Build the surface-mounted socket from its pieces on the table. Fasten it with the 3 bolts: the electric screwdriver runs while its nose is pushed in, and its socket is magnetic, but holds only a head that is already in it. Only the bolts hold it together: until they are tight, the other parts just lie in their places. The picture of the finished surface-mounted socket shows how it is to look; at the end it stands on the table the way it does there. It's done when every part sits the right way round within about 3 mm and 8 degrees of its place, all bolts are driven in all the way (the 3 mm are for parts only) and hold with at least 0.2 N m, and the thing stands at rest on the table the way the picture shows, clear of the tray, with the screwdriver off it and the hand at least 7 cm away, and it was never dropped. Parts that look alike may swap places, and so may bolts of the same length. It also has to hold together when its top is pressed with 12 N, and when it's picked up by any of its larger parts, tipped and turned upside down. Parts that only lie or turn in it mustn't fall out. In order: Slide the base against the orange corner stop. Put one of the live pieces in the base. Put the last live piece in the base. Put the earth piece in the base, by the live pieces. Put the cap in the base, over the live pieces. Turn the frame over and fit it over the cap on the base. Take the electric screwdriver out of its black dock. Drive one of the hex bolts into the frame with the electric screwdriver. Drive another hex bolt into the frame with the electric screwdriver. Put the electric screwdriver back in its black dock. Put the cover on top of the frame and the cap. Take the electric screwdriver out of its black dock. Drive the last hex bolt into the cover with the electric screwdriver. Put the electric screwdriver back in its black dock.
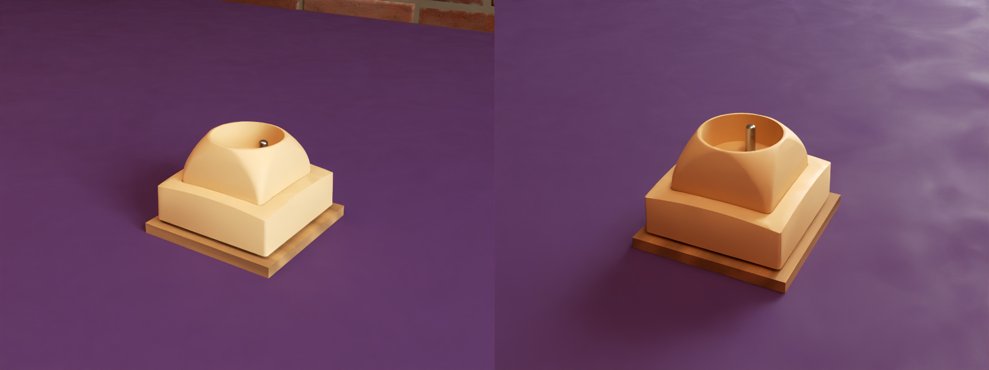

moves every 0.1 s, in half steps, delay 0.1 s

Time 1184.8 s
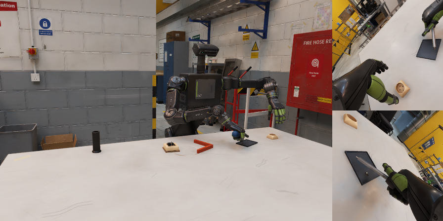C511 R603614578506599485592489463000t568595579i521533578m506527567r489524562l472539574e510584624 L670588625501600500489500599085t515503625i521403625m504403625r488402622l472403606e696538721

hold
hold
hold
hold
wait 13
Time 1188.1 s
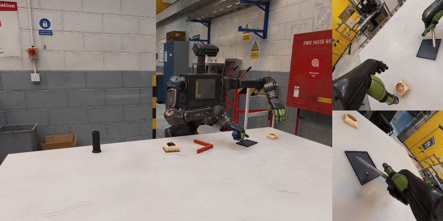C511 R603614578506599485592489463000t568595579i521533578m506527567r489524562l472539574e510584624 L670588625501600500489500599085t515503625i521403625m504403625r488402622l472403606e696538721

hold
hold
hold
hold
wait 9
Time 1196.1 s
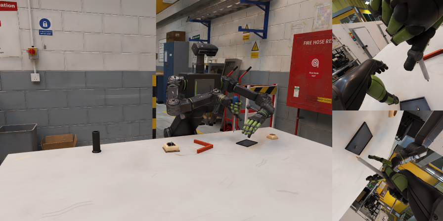C511 R597570588489523403598516493000t568595579i521533578m506527567r489524562l472539574e506567612 L611598578459588477553543572085t515503625i521403625m504403625r488402622l472403606e665564675

B500453499
B501446499
B501441499
B500437499
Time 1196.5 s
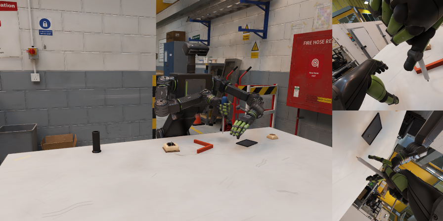C511 R576570580489523403598516492000t568595579i521533578m506527567r489524562l472539574e484567604 L590597570459588478554543572085t515503625i521403625m504403625r488402622l472403606e644564666

B500434499
B500432499
B501432499
B501433499
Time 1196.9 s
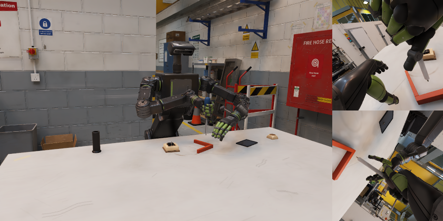C511 R548570569489523403598516492000t568595579i521533578m506527567r489524562l472539574e457567594 L563597559459588478554543572085t515503625i521403625m504403625r488402622l472403606e617564656

B500435499
B500439499
B500444499
B500450499
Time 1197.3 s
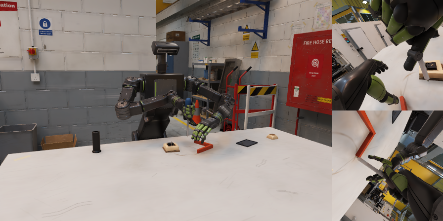C511 R522570559488523403598516492000t568595579i521533578m506527567r489524562l472539574e432567585 L536597549459589478554543572085t515503625i521403625m504403625r488402622l472403606e592564646

R503498503500500500500 B500457499
B501466499
B500475500
B500484500
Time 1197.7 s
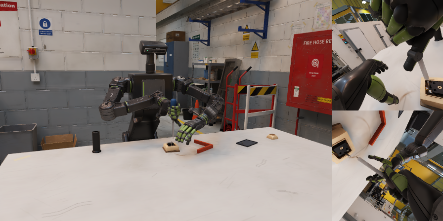C511 R505570553488523403598515492000t568595579i521533578m506527567r489524562l472539574e417567579 L519597543459589478555543572085t515503625i521403625m504403625r488402622l472403606e577564640

B500493500
hold
hold
hold
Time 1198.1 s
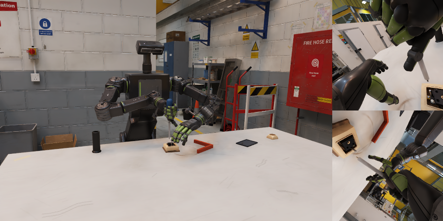C511 R503570552488523403598516492000t568595579i521533578m506527567r489524562l472539574e415567579 L517598542459588478555543572085t515503625i521403625m504403625r488402622l472403606e576564640

hold
hold
hold
L499498503
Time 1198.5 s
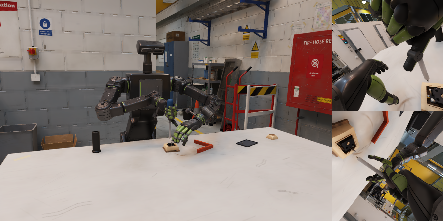C511 R503570552488523403598516492000t568595579i521533578m506527567r489524562l472539574e415567579 L517597542459588478555543572085t515503625i521403625m504403625r488402622l472403606e576564640

hold
hold
hold
hold
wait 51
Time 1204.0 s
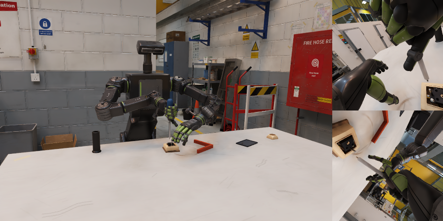C511 R503570552488523403598516492000t568595579i521533578m506527567r489524562l472539574e415567579 L517598542459588478555543572085t515503625i521403625m504403625r488402622l472403606e576564640

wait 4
R498504501 L499512503
R498512501 L499530503
R498510501502500499500 L499540503
L500538500
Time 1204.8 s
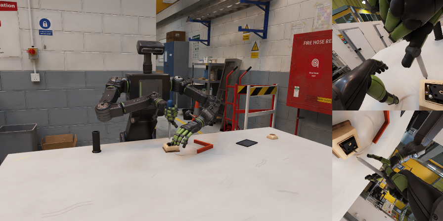C511 R503572552488523403598516492000t568595579i521533578m506527567r489524562l472539574e415568579 L517603542459588478555543572085t515503625i521403625m504403625r488402622l472403606e574567640

L500524500
hold
L499498503
hold
hold
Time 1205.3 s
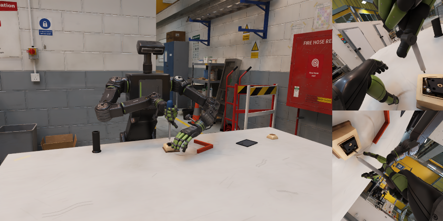C511 R503572552488524404598516492000t568595579i521533578m506527567r489524562l472539574e415568579 L517607542459588478555543572085t515503625i521403625m504403625r488402622l472403606e573569640

hold
hold
hold
hold
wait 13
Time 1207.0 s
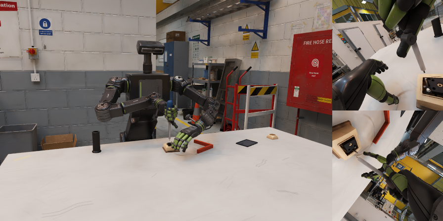C511 R503572552488524404598516492000t568595579i521533578m506527567r489524562l472539574e415568579 L518607542459588478555543572085t515503625i521403625m504403625r488402622l472403606e573569640

hold
hold
hold
hold
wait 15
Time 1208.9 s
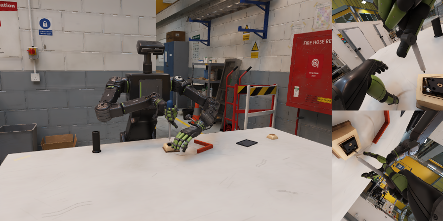C511 R503572552488524404598516492000t568595579i521533578m506527567r489524562l472539574e415568579 L518607542459588478555543572085t515503625i521403625m504403625r488402622l472403606e573569640

hold
hold
hold
hold
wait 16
